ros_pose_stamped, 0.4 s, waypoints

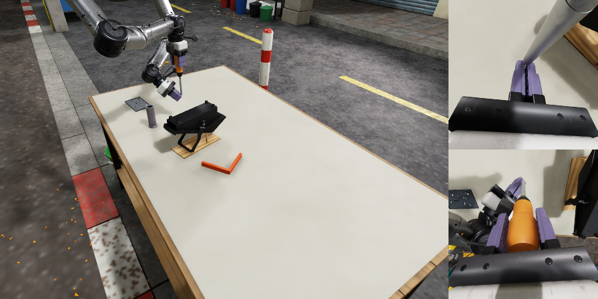R 361 46 305, 0 0 -100, 97 -24 0, 37. L 343 42 125, 71 23 -66, 31 -95 0, 2. Base. Camera 1166 -1004 788, -37 70 -61, 88 47 0
right_pose: {position: {x: 0.3614, y: 0.0464, z: 0.3053}, orientation: {x: -0.787, y: -0.617, z: -0.001, w: 0.001}}
right_gripper: {position: 0.0371}
left_pose: {position: {x: 0.3433, y: 0.0421, z: 0.1250}, orientation: {x: -0.901, y: -0.144, z: -0.405, w: 0.064}}
left_gripper: {position: 0.0017}
base: {forward: 0.0000, left: 0.0000, turn_left: 0.000}

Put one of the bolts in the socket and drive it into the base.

right_pose: {position: {x: 0.3617, y: 0.0466, z: 0.3052}, orientation: {x: -0.786, y: -0.618, z: -0.002, w: 0.002}}
right_gripper: {position: 0.0000}
left_pose: {position: {x: 0.3431, y: 0.0434, z: 0.1269}, orientation: {x: -0.901, y: -0.130, z: -0.409, w: 0.059}}
left_gripper: {position: 0.0000}
base: {forward: 0.0004, left: -0.0003, turn_left: 0.000}
